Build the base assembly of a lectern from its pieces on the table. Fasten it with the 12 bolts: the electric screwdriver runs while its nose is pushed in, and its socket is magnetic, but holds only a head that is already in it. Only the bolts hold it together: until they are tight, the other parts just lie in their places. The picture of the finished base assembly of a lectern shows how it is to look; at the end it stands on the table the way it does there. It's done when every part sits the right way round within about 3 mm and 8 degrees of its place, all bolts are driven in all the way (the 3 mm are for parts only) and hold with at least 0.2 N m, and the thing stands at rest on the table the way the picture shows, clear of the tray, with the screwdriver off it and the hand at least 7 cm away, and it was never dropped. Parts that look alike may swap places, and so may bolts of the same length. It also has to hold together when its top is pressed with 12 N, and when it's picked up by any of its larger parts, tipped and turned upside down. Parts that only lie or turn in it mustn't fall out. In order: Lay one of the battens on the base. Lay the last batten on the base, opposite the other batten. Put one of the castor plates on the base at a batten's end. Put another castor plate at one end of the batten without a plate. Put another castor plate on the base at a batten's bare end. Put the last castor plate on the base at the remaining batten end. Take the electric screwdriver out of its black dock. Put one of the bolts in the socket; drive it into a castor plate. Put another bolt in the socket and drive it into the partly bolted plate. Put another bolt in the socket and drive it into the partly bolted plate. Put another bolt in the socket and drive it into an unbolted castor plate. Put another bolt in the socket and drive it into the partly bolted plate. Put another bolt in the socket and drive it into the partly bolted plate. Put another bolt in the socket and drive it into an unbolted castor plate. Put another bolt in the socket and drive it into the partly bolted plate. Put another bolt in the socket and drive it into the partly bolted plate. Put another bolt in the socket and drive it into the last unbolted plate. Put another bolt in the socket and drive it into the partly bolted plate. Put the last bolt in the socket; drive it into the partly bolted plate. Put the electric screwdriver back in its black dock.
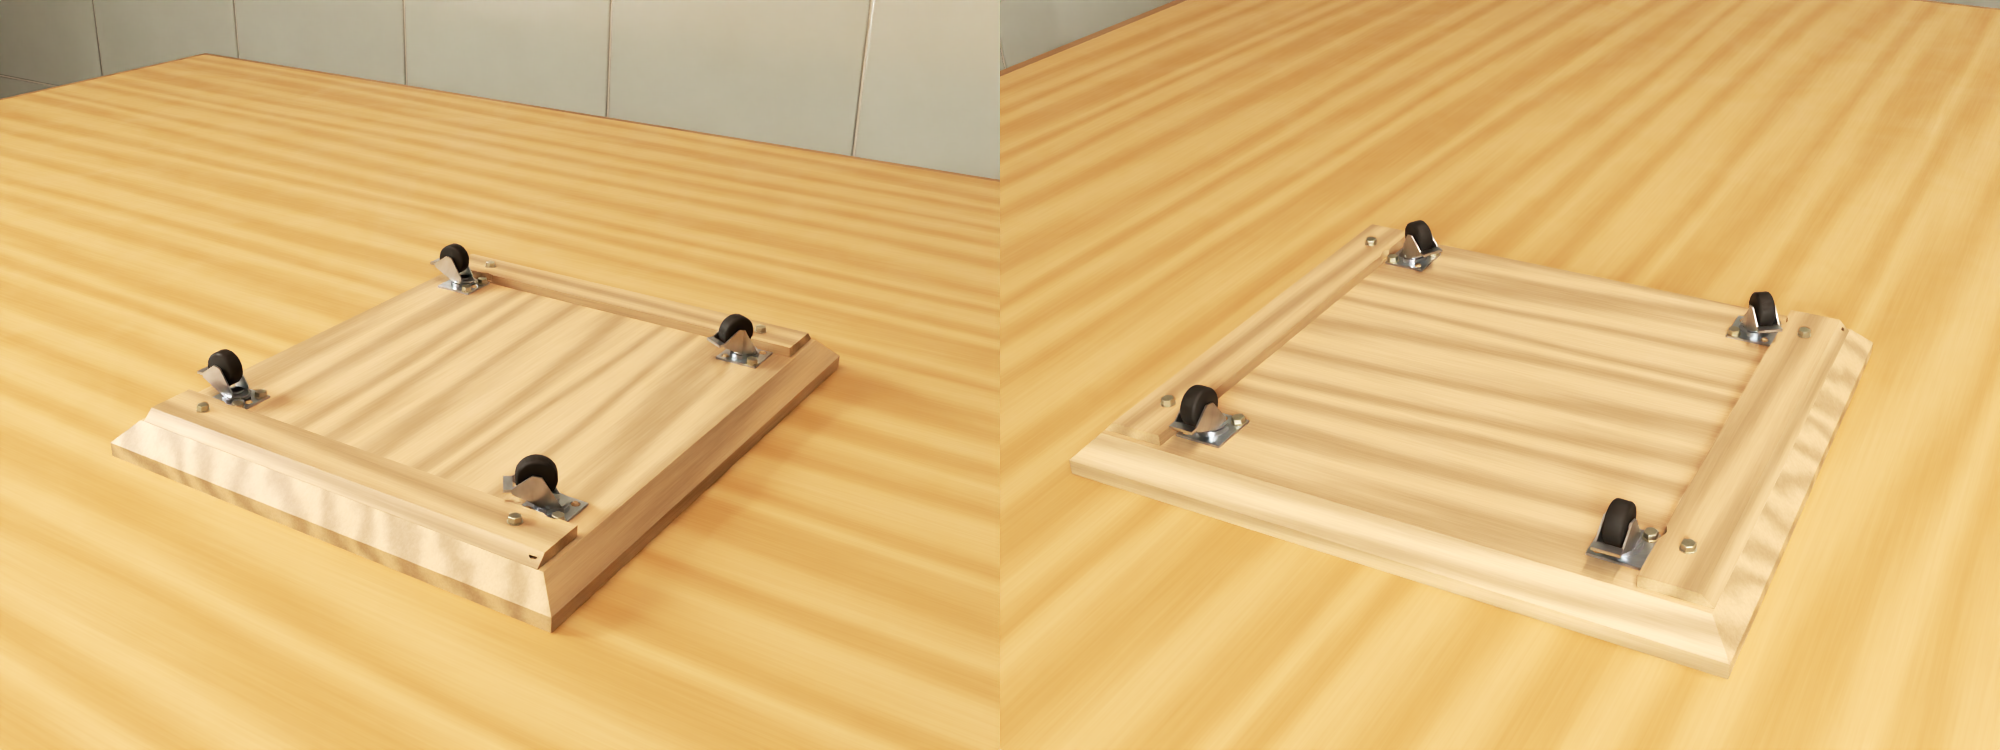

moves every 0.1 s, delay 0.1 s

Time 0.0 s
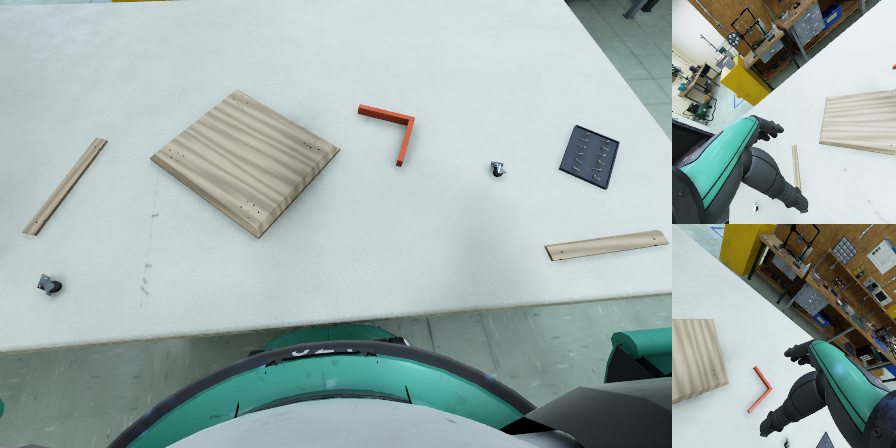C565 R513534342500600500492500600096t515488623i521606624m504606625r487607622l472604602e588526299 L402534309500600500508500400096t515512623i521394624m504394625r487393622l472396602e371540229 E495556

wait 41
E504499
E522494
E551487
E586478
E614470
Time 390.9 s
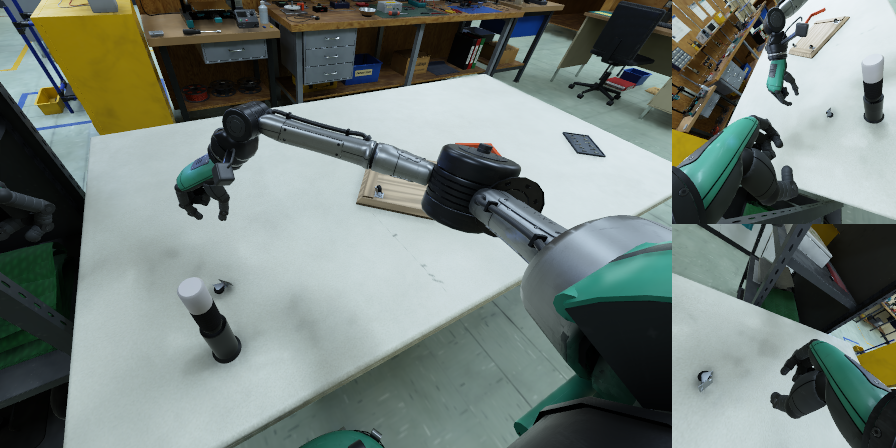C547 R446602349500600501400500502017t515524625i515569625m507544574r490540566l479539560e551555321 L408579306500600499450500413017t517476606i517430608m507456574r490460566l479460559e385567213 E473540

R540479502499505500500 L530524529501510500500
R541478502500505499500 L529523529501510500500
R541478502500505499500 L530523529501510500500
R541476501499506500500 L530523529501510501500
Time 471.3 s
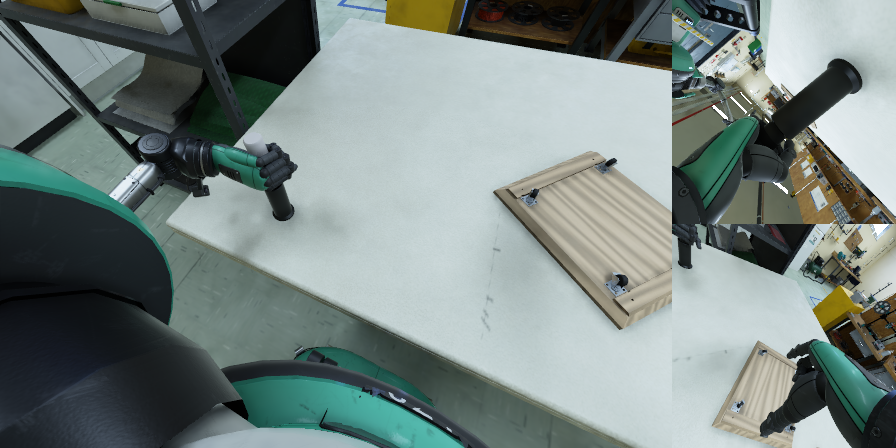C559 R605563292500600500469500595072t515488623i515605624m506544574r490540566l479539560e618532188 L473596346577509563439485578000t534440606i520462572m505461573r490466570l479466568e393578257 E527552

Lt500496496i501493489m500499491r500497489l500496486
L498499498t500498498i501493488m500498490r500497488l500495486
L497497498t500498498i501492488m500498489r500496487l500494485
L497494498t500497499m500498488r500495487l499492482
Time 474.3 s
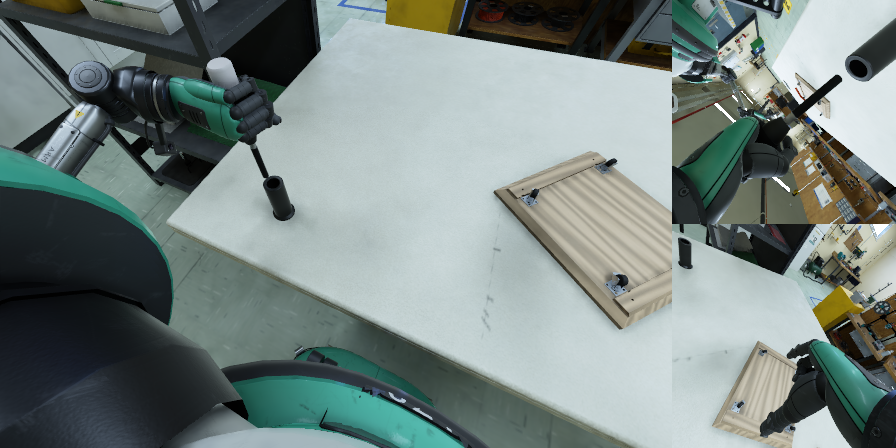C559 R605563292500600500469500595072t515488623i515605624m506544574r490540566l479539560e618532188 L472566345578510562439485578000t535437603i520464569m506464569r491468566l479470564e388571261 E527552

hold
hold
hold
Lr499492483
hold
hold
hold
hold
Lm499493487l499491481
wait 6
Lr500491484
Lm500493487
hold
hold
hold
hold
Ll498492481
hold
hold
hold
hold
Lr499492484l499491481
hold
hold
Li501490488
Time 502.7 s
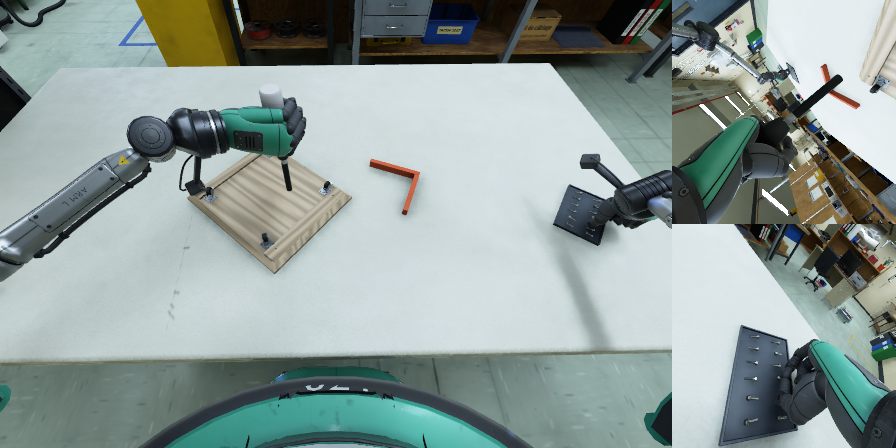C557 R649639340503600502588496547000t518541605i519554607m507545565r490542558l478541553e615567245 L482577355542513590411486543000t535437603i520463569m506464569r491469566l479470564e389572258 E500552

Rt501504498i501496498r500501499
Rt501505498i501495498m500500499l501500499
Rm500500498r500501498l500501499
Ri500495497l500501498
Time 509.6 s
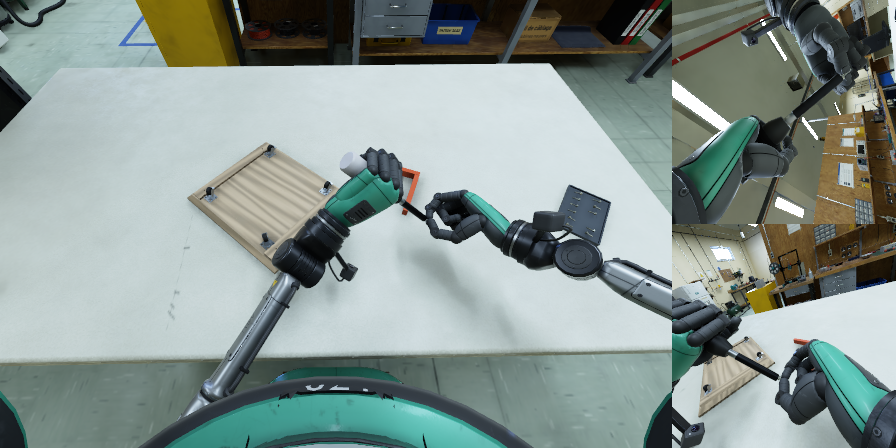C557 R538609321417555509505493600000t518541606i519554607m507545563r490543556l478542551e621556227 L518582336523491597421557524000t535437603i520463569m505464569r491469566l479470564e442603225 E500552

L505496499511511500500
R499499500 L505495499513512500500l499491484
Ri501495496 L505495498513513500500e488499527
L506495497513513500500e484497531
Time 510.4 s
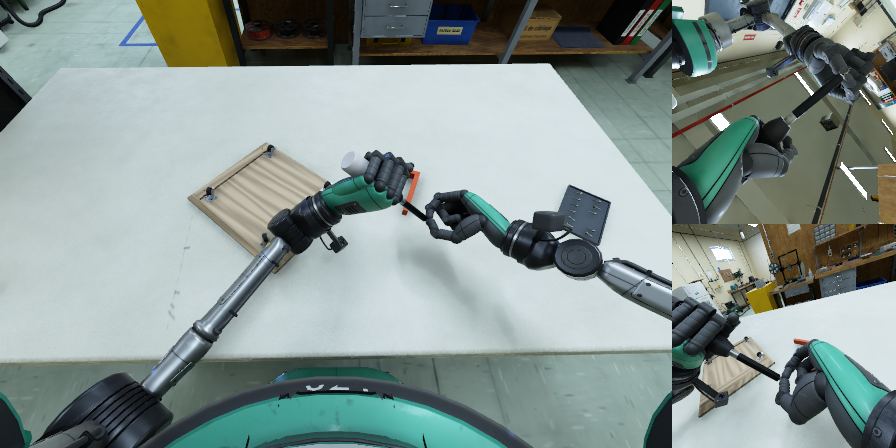C557 R538609321417555509505493600000t518541606i519554607m507545563r490543556l478542551e622556227 L523577333555459572439539569000t535437603i520463569m506464569r491469565l479470564e433601247 E500552

L505496494514513500500
Ri501495497 L504496494514513500500m500493488
L504496494513513500500
L504497494513513499500
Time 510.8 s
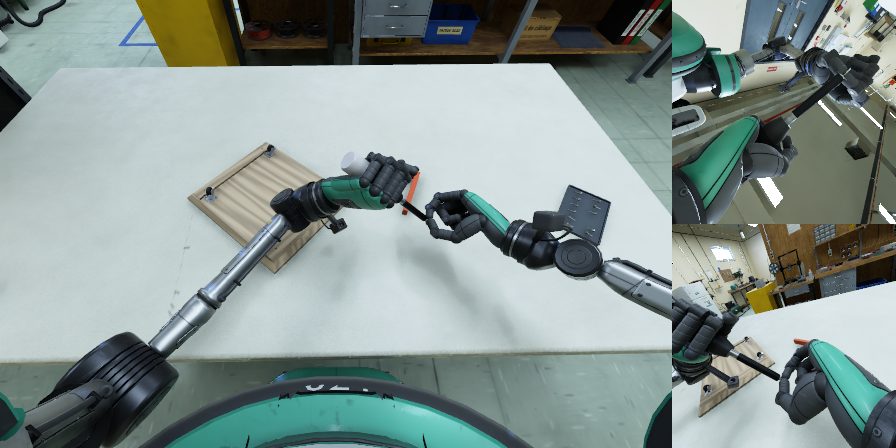C557 R538609321417555509505492600000t518541606i519554607m507545563r490543556l478542551e622556227 L525575329567446551454523586000t535437603i520463569m506464569r491469565l479470563e434598258 E500552

L504497494513513500500
L504497493513513500500
L503497493513513500500r499491485
L502497493514513500500
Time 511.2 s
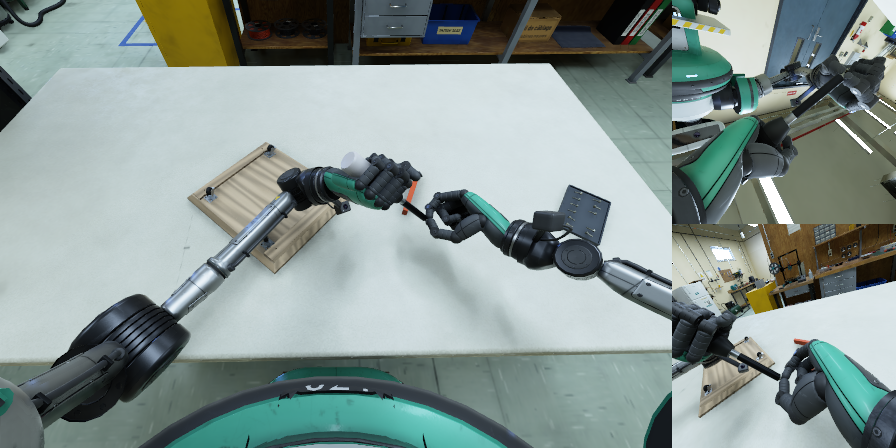C557 R538609321417555509505492600000t518541606i519554607m507545563r490543556l478542551e622556227 L527574325575438525472506596000t535437603i520463569m506464569r491469565l479470563e437593268 E500552

L501497495511511500500m499493488
L500498500501501500500
L500499505492491500500
L498500506488487500500
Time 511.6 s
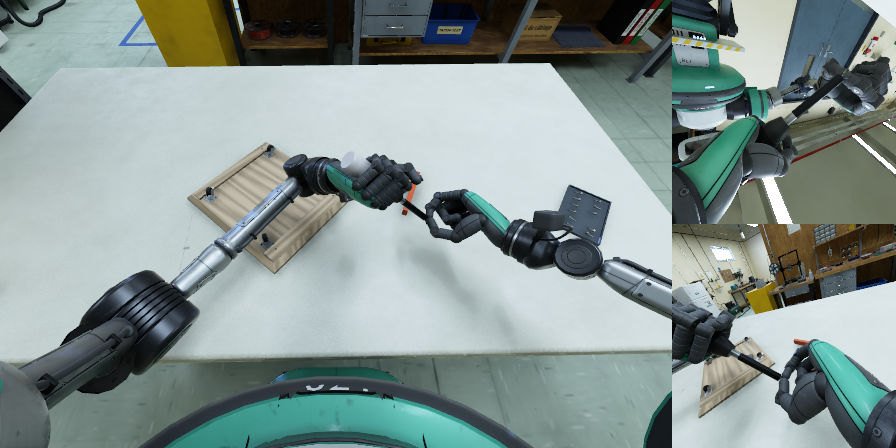C557 R538609321417555509505492600000t518541606i519554607m507545563r490543556l478542551e621556227 L527573325575438522475503597000t535437603i520463569m505464569r491469565l479470563e438592270 E500552

L498500506488487500500
L498501507487487500500r499491486
L498502508487486500500e489509479
L497502507487486500500e486506481
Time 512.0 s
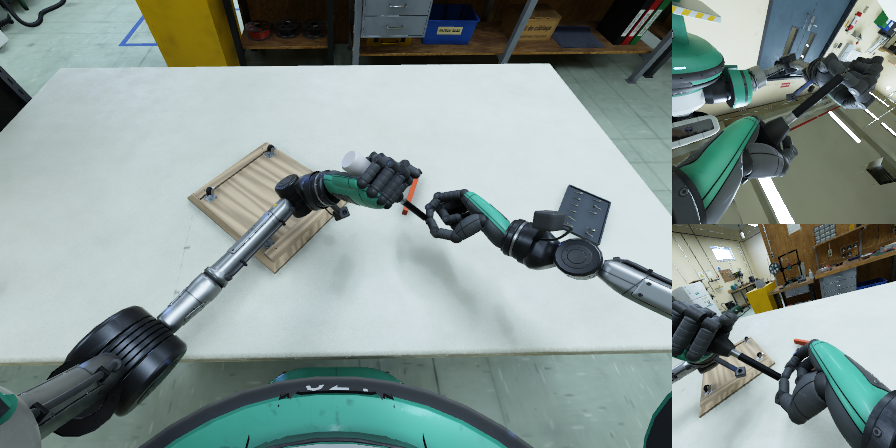C557 R538609321417555509505492600000t518541606i519554606m507545563r490543556l478542551e621556227 L526574329569445547457521588000t535437603i520463569m505465569r491469565l479470563e433596260 E500552

Ri501495498 L496502506487487500500
Rt500504498 L496503504487487500500
L496504504487486500500
L501498499504504500500
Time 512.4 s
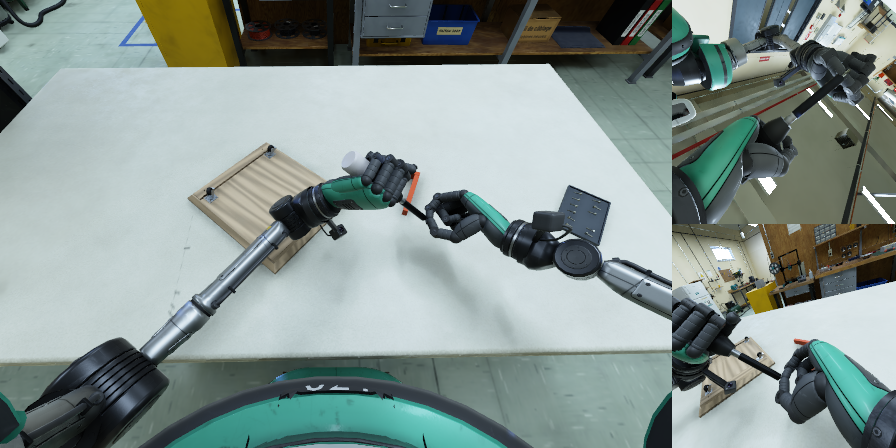C557 R538609321417555508505493600000t518542605i519552606m507545563r490543556l478542551e622556227 L524577333557456570441536572000t535437603i520463569m505465569r491469565l479470563e430600251 E500552

R500499500 Lm500492488
hold
Rt500505497
hold
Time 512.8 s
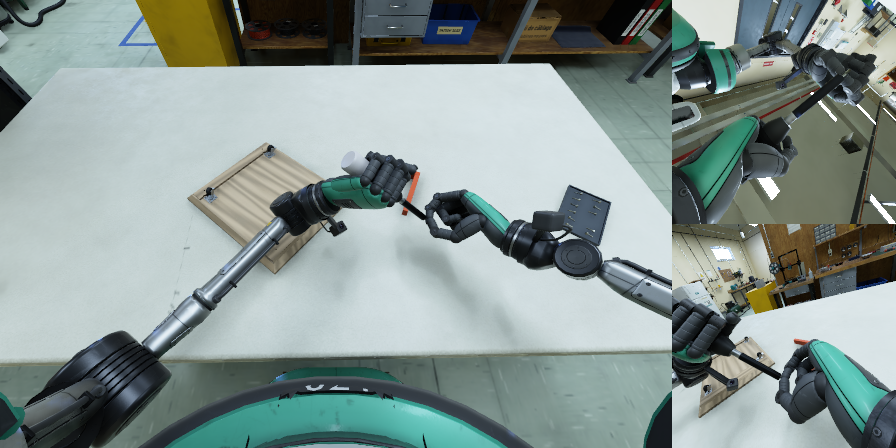C557 R538609321417555508505493600000t518542605i519552606m507545563r490543556l478542551e622556227 L525576331563451560447530579000t535437603i520463569m505465569r491469565l479470563e431598255 E500552

hold
L500498499
L499498499499500500500
L498497498
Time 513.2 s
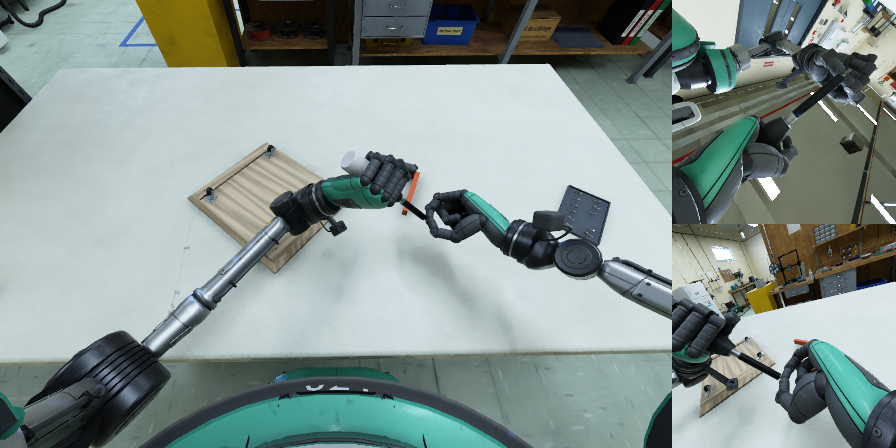C557 R538609321417555509505492600000t518542605i519552606m507545563r490543556l478542551e622556227 L524575331563451560447530579000t535437603i520463569m505465569r491469565l479470563e430598255 E500552

L498495497
L497495498
Rt500502499i500498500 L495498501495496500500
Rm500500502r500499501l501499502 L495500504490491499500
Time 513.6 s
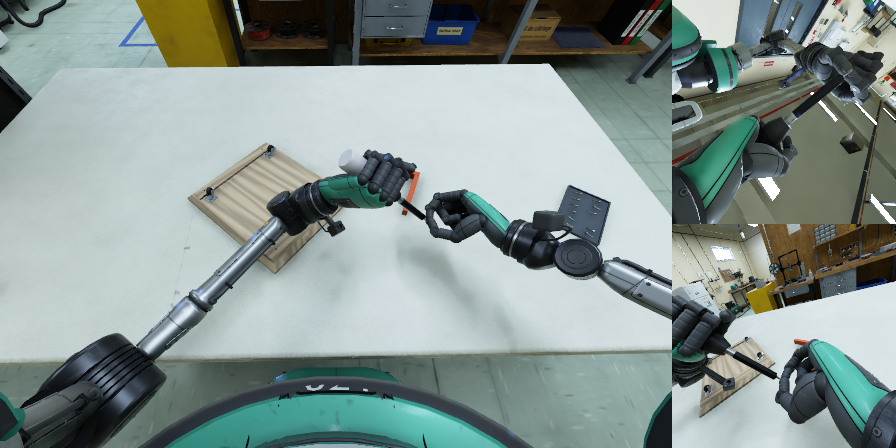C557 R538609321417555509505492600000t518542606i519552606m507545563r490543556l478542551e622556227 L523574331561453563445532577000t535437603i520463569m505465569r491469565l479470563e429599253 E500552

Rt500503498i500498499r500499502 L494500504489489499500m501492489
Rt500504498i501497499 L493500503489489500500
Rt500505497i501496498 L493501502488488500500
Rm500500499r499501499l500501499 L493501502488488500500
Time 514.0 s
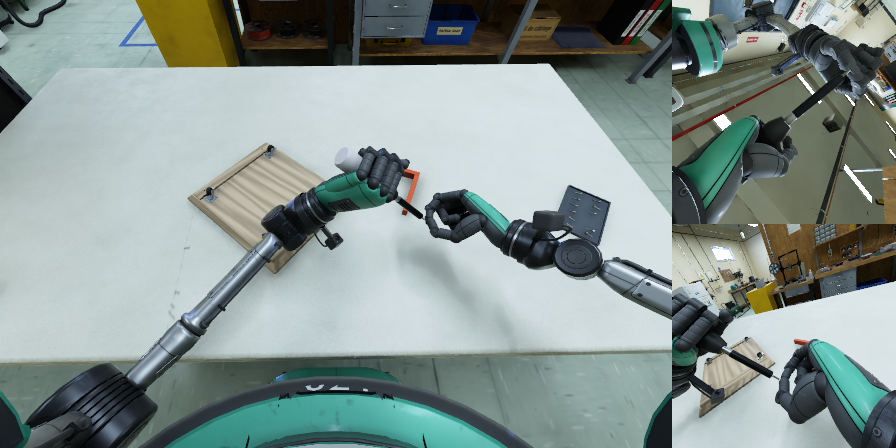C557 R538609321417555509505492600000t518542606i520552607m507545565r490542558l479541553e622556227 L520575333549464579434544561000t535437603i520463569m506465569r491469565l479470563e428601244 E500552

Rt500506497 L493501502488489500500
Rr500501498 L494501502489489500500m500492489
Rm500500499l500500499 L496500501492493500500
Ri500495498 L498500500
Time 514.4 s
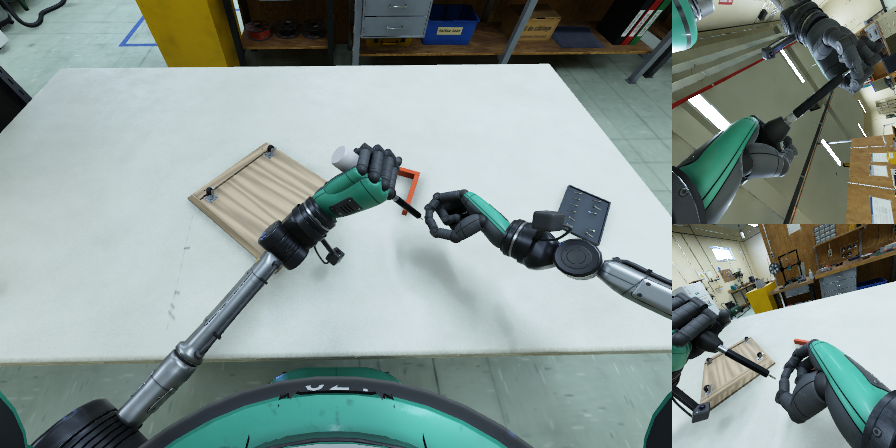C557 R538609321417555509505492600000t518542606i520552607m507545564r490543557l478542551e622556227 L517576335537477590427552544000t535437603i520463569m506464569r491469565l479471563e429602236 E500552

Ll500490486
Lm499492489
Ri501495497
Rt501506496
hold
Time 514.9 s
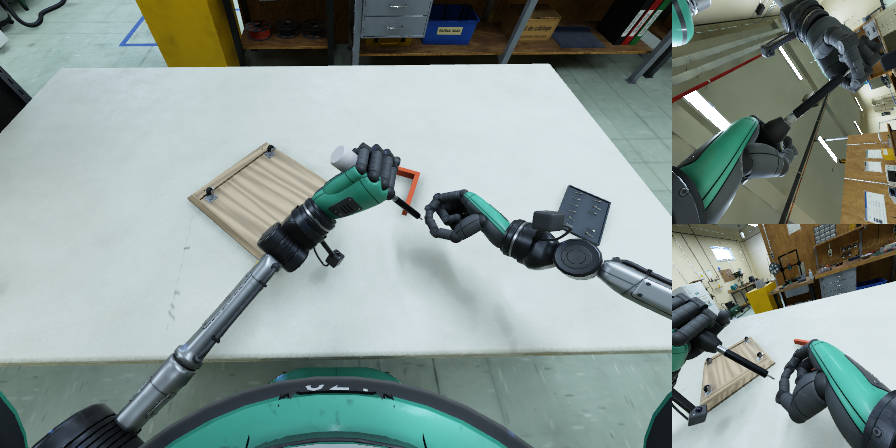C557 R538609321417555509505492600000t518542606i519552607m507545563r490543556l478542551e622556227 L517577335537477590426552543000t535437603i520463569m505464569r491469565l479471563e429602236 E500552

hold
Li502491488
L500499500r500491487
hold
Ll499490487
Lm500493488
Li501491487
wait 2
Lr499491487
hold
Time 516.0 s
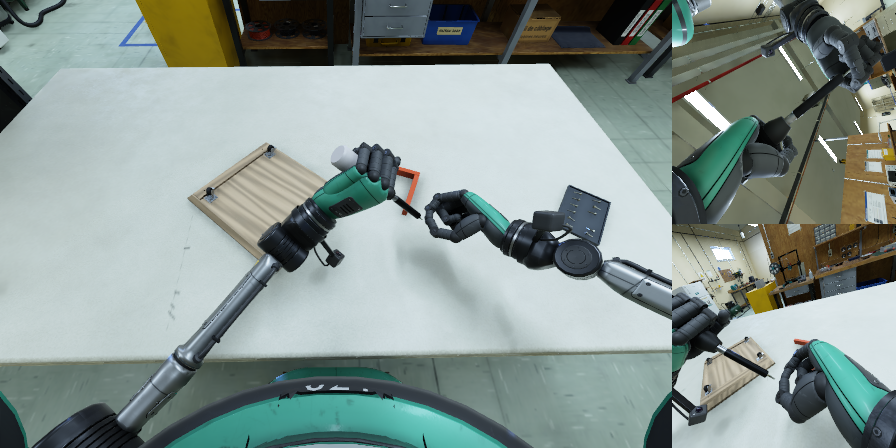C557 R538609321417555509505492600000t518542606i519552607m507545563r490543556l478542551e622556227 L517577335537477590427552543000t535437603i520463569m505464569r491469565l479470563e429602236 E500552

hold
hold
hold
hold
Li501491487
Lr499491486
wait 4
L500499500
R501500500 L498497500
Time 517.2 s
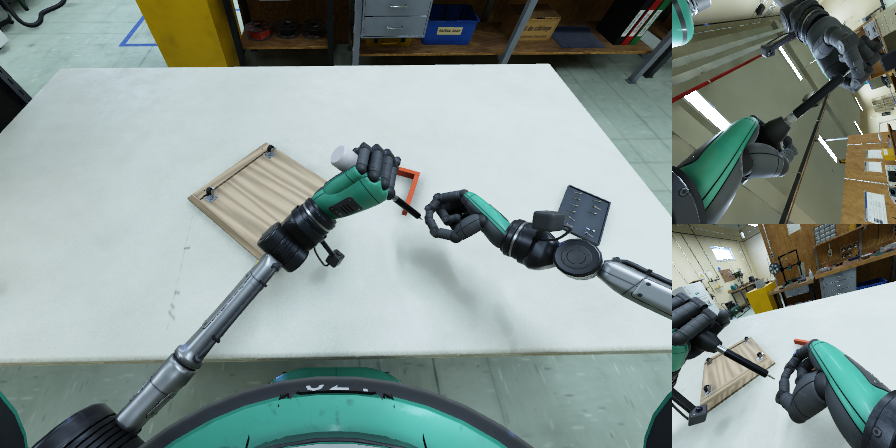C557 R538609321417555509505492600000t518542606i519552607m507545563r490543556l478542551e622556227 L517577335537477590426552543000t535437603i520463569m505464569r491469565l479470563e429602236 E500552

R502501500 L496495501
R506504500 L493491501
R512506502500500499500t500505497i501496498m500501499 L490489501500499500500
R523507505499501495500t500506497i501495498 L483491507499497503500
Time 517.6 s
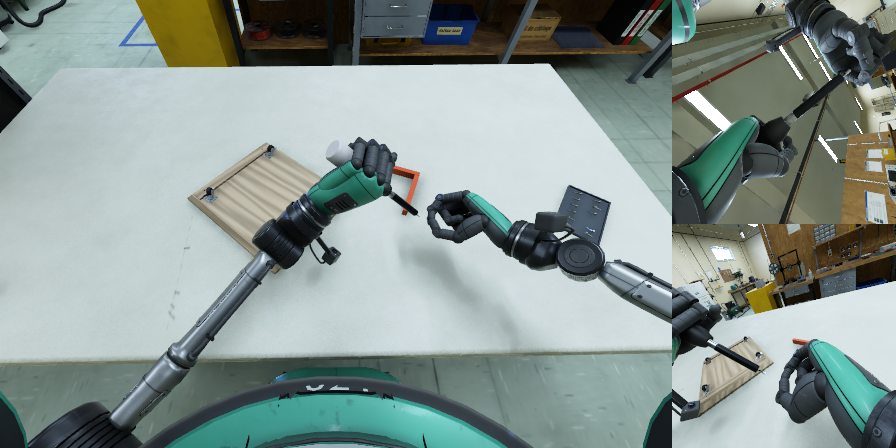C557 R541611321417556508505493600000t518542606i519552607m507545563r490543556l478542551e620560224 L514573335536477590426552543000t535437603i520463569m505464569r491469565l479470563e426602236 E500552

R535506508499502491500i501495497 L476495517498495506500m501493488
R541505510499502490500t500504497i500497498m500499502r500500501l500500501 L470500527497492509500
R542505510499502490500t500501498i500499499m499499506r500499502l500499503 L467505532496490511500
R543506510499502490500t500495499i500505500m499498510r500498506l501498507 L467506535495489511500i501492486
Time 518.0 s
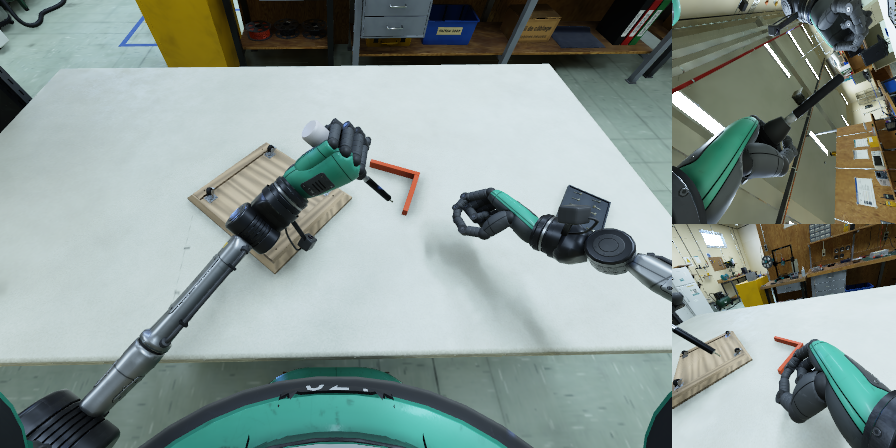C557 R558613325426567510507493600000t518542606i519552607m507544564r490543557l478541552e622555223 L502574346529484594416544533000t535437603i520463569m506464569r491469565l479470563e417598241 E500552

R543508510499502490500t500498500i500502501m500499506l501498504e503490503 L467507536495489511500m500493488
R542508511499501489500t500495501i499505501m500500502 L467507537496489512500
R541508511499501489500t500497501m500500502r500500502l500500502 L467507537496489512500
R540508511499502489500t500496500i499503500r500500502 L467508537495489512500
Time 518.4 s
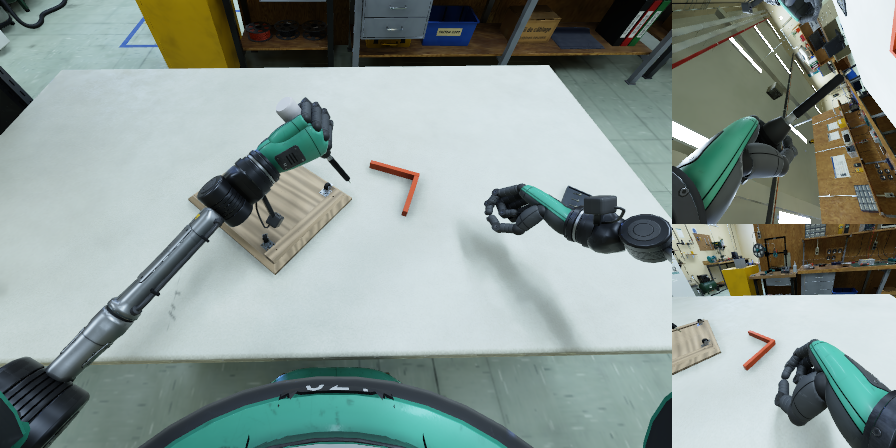C557 R577618330437577510508494599000t518538607i518557608m506544571r490541562l479539557e623552225 L487578362515493599406530516000t535437603i520463569m506464569r491469565l479470563e408592250 E500552

R541507511499502489500t500499500i500501500m500500502r500500502 L466507536495489512500
R541507510499502489500t500498500i500502500m500500502r500500502l500500502 L466507536495490511500m499493488
R542507509499502490500r500500502e503494508 L466508536495490511500
R543508509499502490500 L466508537495489512500
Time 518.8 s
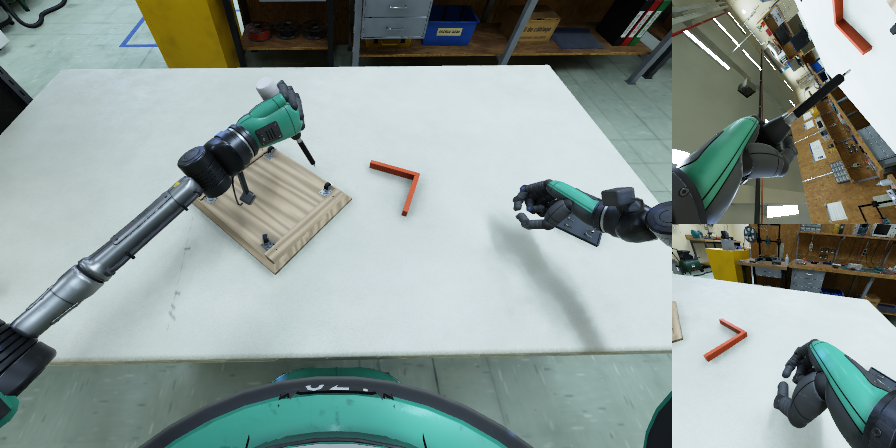C557 R595621334450586510510494599001t518535606i518559608m506543574r490541565l478539559e624550228 L472581378500501600401513500000t535437603i520463569m505464569r491469565l479470563e400582261 E500552

R543509510499502489500r500499501 L467509537495489512500
R543508511499502489500 L467507537495490512500
R542508511499503489500 L468509536495490511500
R541508511499503489500 L471509533496490511500
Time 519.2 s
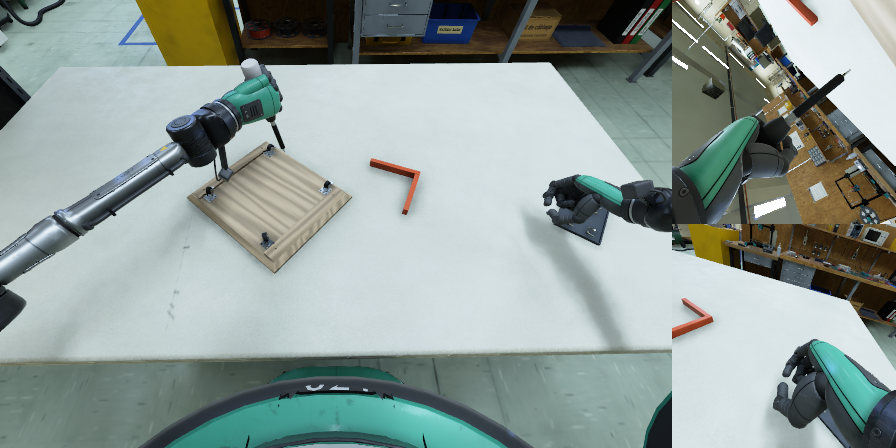C557 R614625339465593510512494599001t518535607i518559608m506543574r490540566l478539560e623552232 L456585395483505598402495483000t535437603i520463569m505464569r491469565l479470563e397570272 E500552

R541508510499502489500 L477512529496491509500
R541508509499502490500 L485515519497495506500
R542507509499502490500 L495517507498498502500
R542507510499502489500 L500516500m500493489
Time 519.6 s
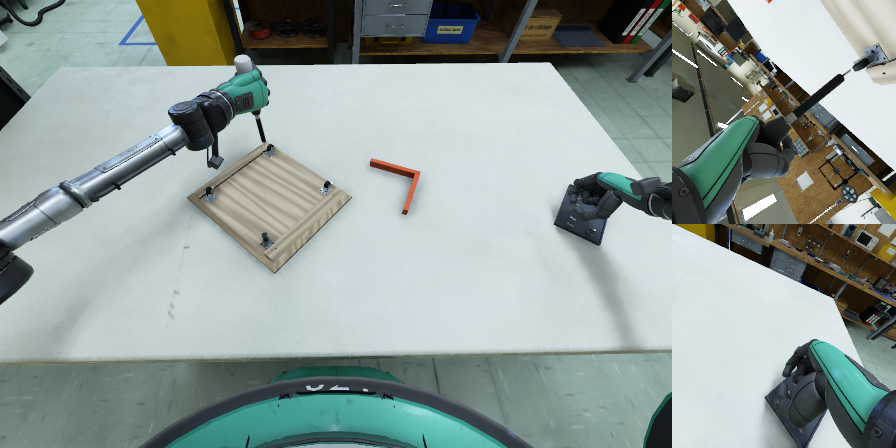C557 R633629343479597509514494599001t518535607i518559608m506543574r490540566l478539560e620558237 L449591403474506596404485475000t535437603i520463569m505464569r491469564l479470563e401568277 E500552

R541507510499502489500 L502514499499500500500r498490488
R540508510499502489500 L501511500
R541508510500502489500 L501509500
R535506509500502490500 L500505500
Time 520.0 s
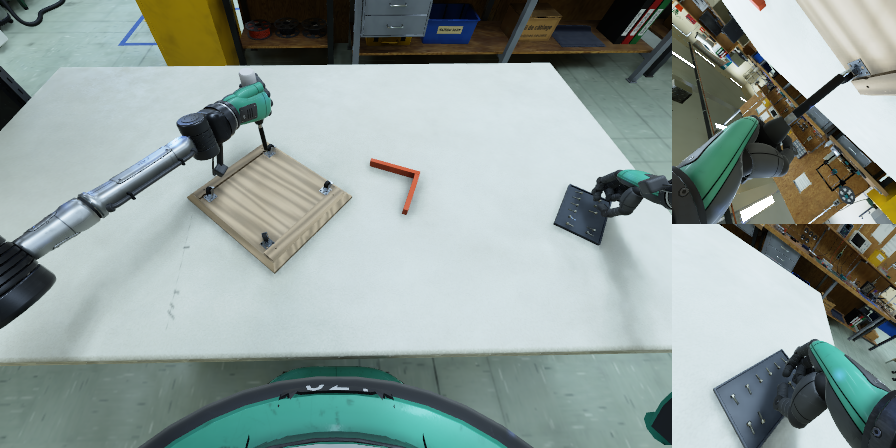C557 R651632347494600508516493599001t518535607i518559608m506543574r490540566l478539560e616563248 L449597403473506596404485475000t535437603i520463569m505464569r491469564l479470563e404572276 E500552

R525504507500502492500 L500504500
R514502504 Lr499490489
Lm501493488
R501500500500500499500
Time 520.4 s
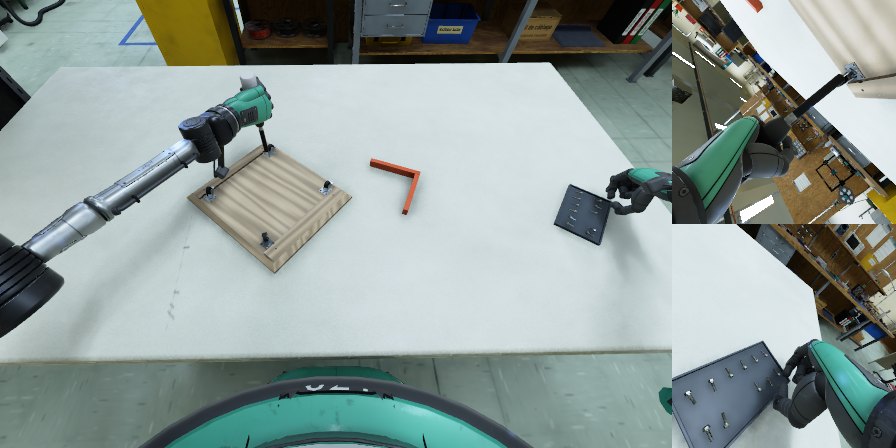C557 R659633350501600508517492598001t518535607i518559608m506543574r490540566l478539560e613564254 L449598403474506596404485475000t535437603i520463569m505464569r491469564l479470563e405573276 E500552

R500500499
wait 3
Lr499490489
Lm500493489
hold
hold
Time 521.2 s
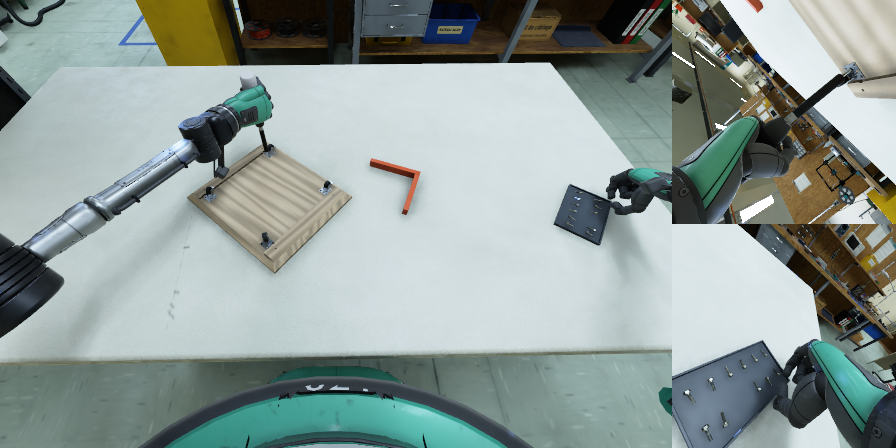C557 R659633349502600508516492598001t518535607i518559608m506543574r490540566l478539560e613564253 L449598403474506596404485475000t535437603i520463569m506464569r491469565l479470563e405573276 E500552

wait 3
Lm499493488
Lr499490490
hold
hold
L501500499
L502501498m500493488r499491488
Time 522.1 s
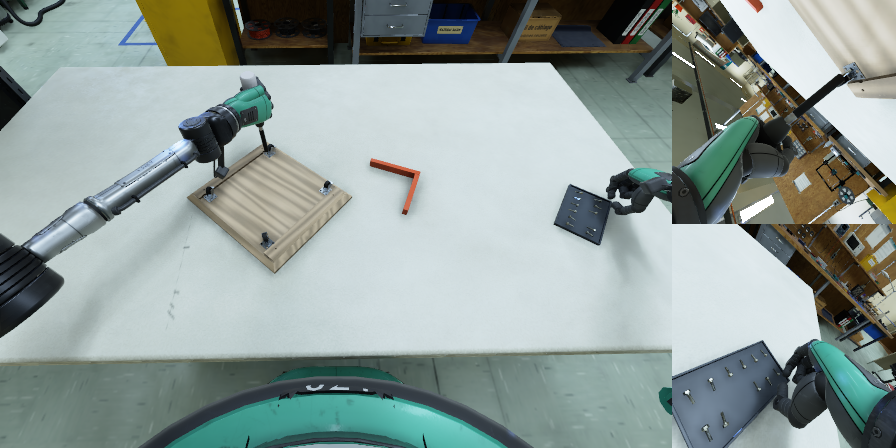C557 R659633349502600508516492598001t518535607i518559608m506543574r490540566l478539560e613564253 L449598403474506596404485475000t535437603i520463569m505464569r491468566l479470563e405573276 E500552

hold
L500501500
L500501500
L500501499
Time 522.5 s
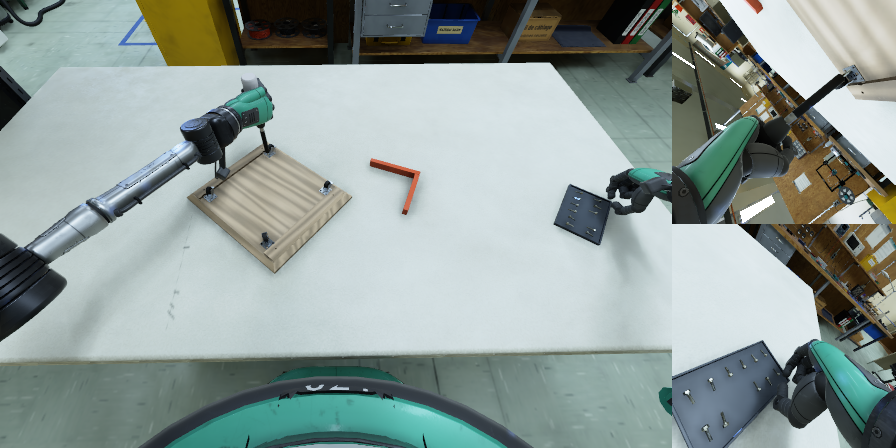C557 R659633349502600508516492598001t518535607i518559608m506543574r490540566l478539560e613564253 L449599403474506596404485475000t535437603i520463569m505464569r491468566l479470563e405574276 E500552

L500501499r499491487
hold
L501501500
hold
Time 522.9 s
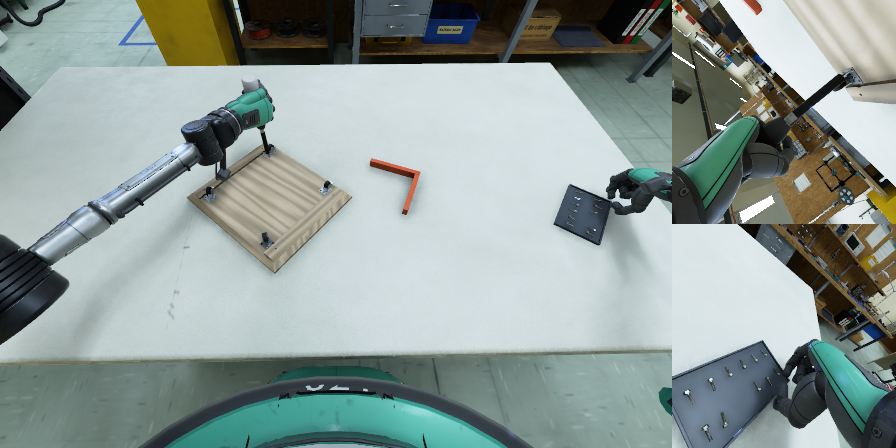C557 R659633349502600508516492598001t518535607i518559608m506543574r490540566l478539560e613564253 L450599403474506596404485475000t535437603i520463569m505464569r491468565l479470563e406574276 E500552

L500501501m501493488
L499500501
L499500500
L499501498
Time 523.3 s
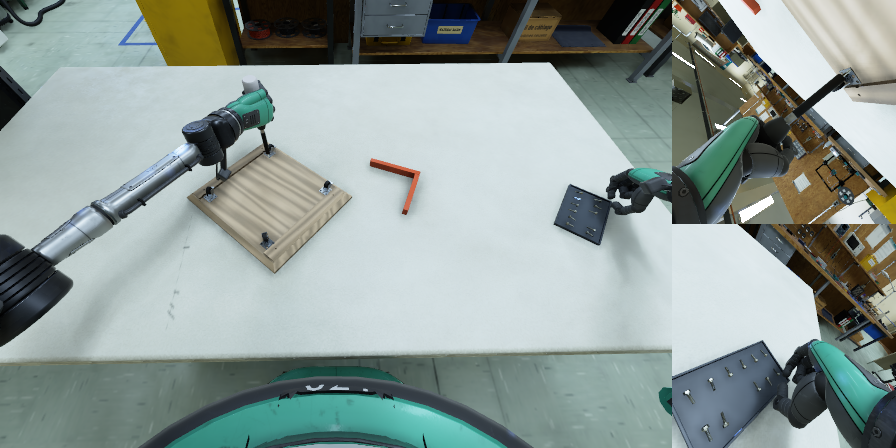C557 R659633349502600508516492598001t518535607i518559608m506543574r490540566l478539560e613564253 L449600404474506596404485475000t535437603i520463569m506464569r491468565l479470563e406575276 E500552

L499501497r500491487
L500501498m500493488
L501501499r500491486
L502501500i501491487
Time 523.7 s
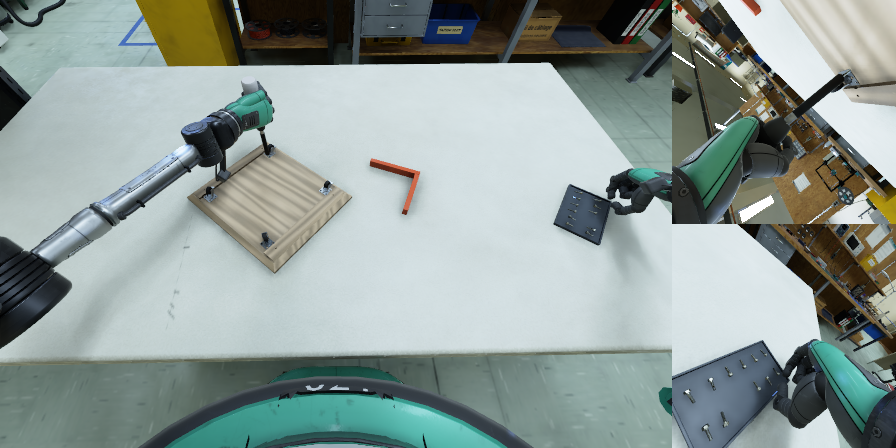C557 R659633349502600508516492598001t518535607i518559608m506543574r490540566l478539560e613564254 L449600403474506596404485475000t535437603i520463569m506464569r491468565l479470563e406575276 E500552

L502501501
Lr499491487
L500500501500500499500
Lr499491488
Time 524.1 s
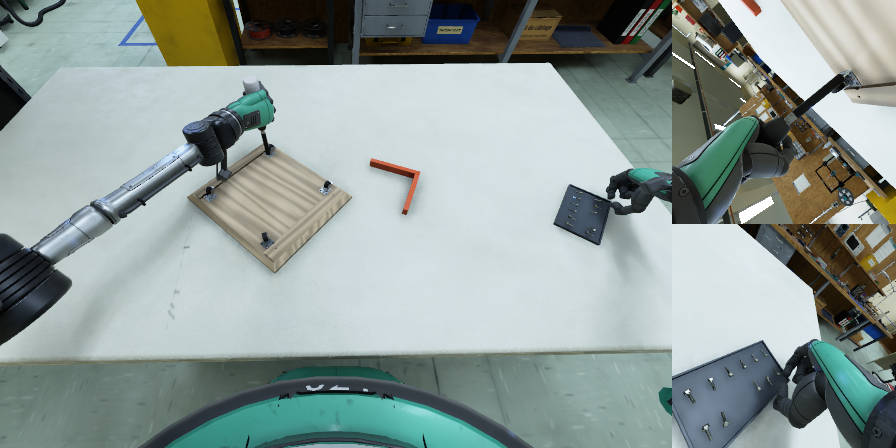C557 R659633350502600508516492598001t518535607i518559608m506543574r490540566l478539560e613564254 L450600404474507596404485475000t535437603i520463569m506464569r491469564l479470563e406574276 E500552

L499499500
L499499499
Lm499493488
Lr499490489
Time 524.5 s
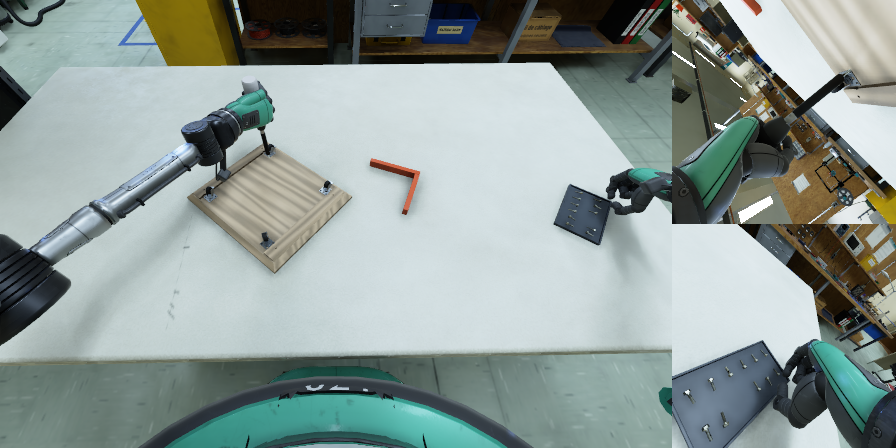C557 R659633349502600508516492598001t518535607i518559608m506543574r490540566l478539560e613564253 L449600403474507596404485475000t535437603i520463569m505464569r491469564l479470563e406574276 E500552

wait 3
Lm500493488r498490489
hold
hold
Li501492486
hold
hold
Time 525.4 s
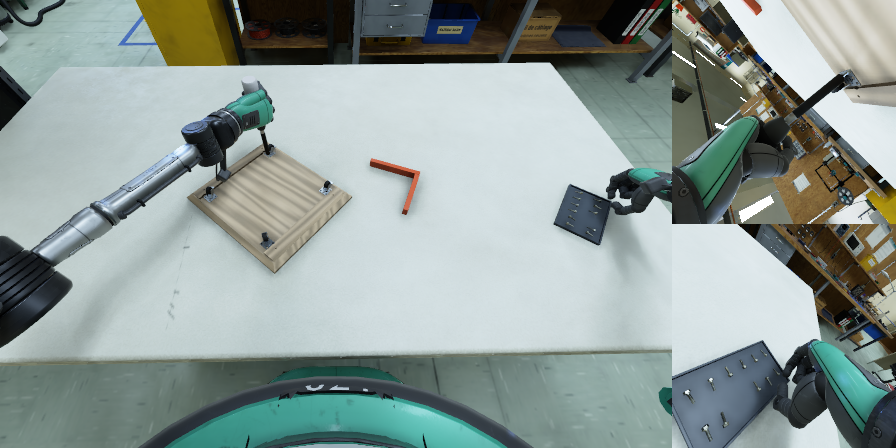C557 R659633349502600508516492598001t518535607i518559608m506543574r490540566l478539560e613564253 L449600403474507596404485475000t535437603i520463569m505464569r491469564l479470563e406575276 E500552

Lm501493488r499490489
hold
L500498500
L500496500
L500495499
hold
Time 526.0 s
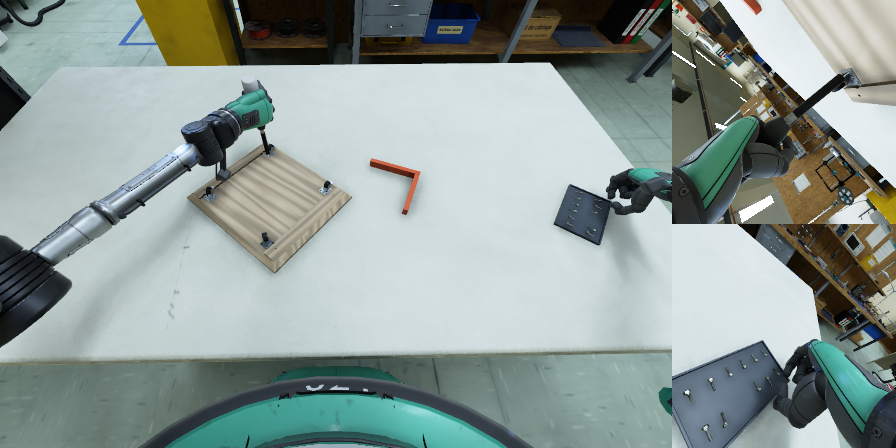C557 R659633349502600508516492598001t518535607i518559608m506543574r490540566l478539560e613564253 L449599403474506596404485475000t535437603i520463569m506464569r491469564l479470563e405574276 E500552

Lm500493488
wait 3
L500499500r499490490l499491486
L500500500
L500500501
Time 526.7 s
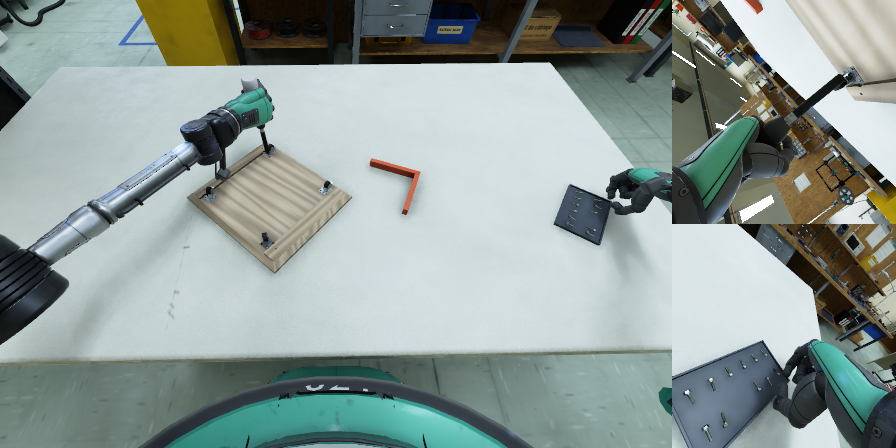C557 R659633349502600508516492598001t518535607i518559608m506543574r490540566l478539560e613564253 L449599403474506596404485475000t535437603i520463569m506464569r491469565l478470563e406574276 E500552

L500501500
L501500500
L501501499r499491488
hold
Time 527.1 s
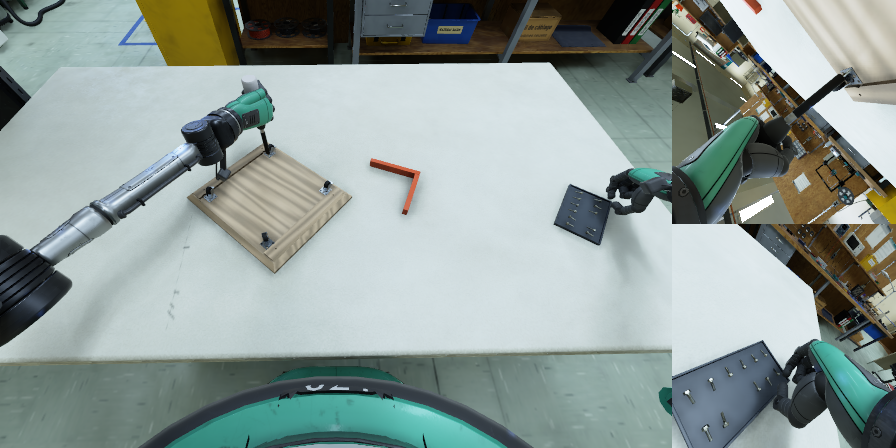C557 R659633349502600508516492598001t518535607i518559608m506543574r490540566l478539560e613564253 L449600403474506596404485475000t535437603i520463569m506464569r491468566l478470563e406575276 E500552

L500501499i502492486
hold
L501501500l500491486
L502501501m499493488
